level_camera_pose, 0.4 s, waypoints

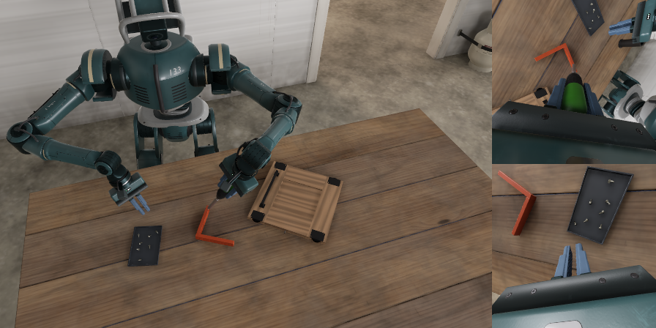R -341 1011 731, 38 91 -18, -79 22 -57, 9. L -57 851 689, -41 89 18, -57 -41 71, 32. Base. Camera 1847, 0 73 68, 100 0 0
R415753433538591482421522443009 L486713422459589518443459571032 B500500500

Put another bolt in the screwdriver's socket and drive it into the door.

R417755428525596489404522482009 L521713421475596511417473548000
